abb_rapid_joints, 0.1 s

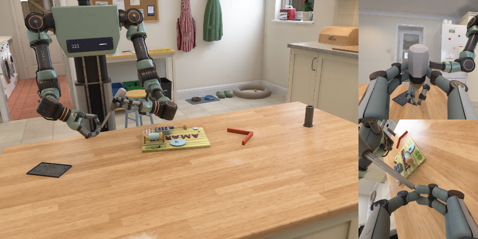R joints 15 -3 80 53 -93 54, 500 -27 112, -1 82 -57, 65 -43 -63, 0, tips 0 -6 129, 12 4 131, -12 3 130. L joints 20 6 58 114 -98 -11, 506 67 239, -1 -94 34, -100 1 0, 27, tips 0 21 144, 12 -23 146, -12 -23 146. Torso joints 762. Base. Camera 1845 -94 617, -89 29 -34, 32 95 -4
T_ROB_R: MoveAbsJ [15.3,-2.6,79.7,52.7,-93.2,53.5], vmax, fine, tool0;
T_ROB_R: g_MoveTo 0.0;
T_ROB_R: Set_thumb [0.0,-5.6,129.2];
T_ROB_R: Set_index [11.5,3.6,130.5];
T_ROB_R: Set_middle [-11.5,3.1,130.4];
T_ROB_L: MoveAbsJ [19.6,5.6,57.7,113.8,-97.7,-11.1], vmax, fine, tool0;
T_ROB_L: g_MoveTo 27.2;
T_ROB_L: Set_thumb [0.0,21.4,144.3];
T_ROB_L: Set_index [11.5,-22.9,146.3];
T_ROB_L: Set_middle [-11.5,-22.7,146.3];
Set_torso [761.6];
Set_base [0.0,0.0,0.0];

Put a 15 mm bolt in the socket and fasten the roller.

T_ROB_R: MoveAbsJ [15.3,-2.5,79.5,52.8,-93.1,53.3], vmax, fine, tool0;
T_ROB_R: Set_thumb [0.0,-9.6,129.2];
T_ROB_R: Set_index [11.5,8.6,130.5];
T_ROB_R: Set_middle [-11.5,8.1,130.4];
T_ROB_L: MoveAbsJ [19.4,5.9,58.8,114.3,-97.5,-10.3], vmax, fine, tool0;
T_ROB_L: g_MoveTo 12.5;
T_ROB_L: Set_thumb [0.0,-9.5,129.3];
T_ROB_L: Set_index [11.5,3.2,136.3];
T_ROB_L: Set_middle [-11.5,3.3,136.2];
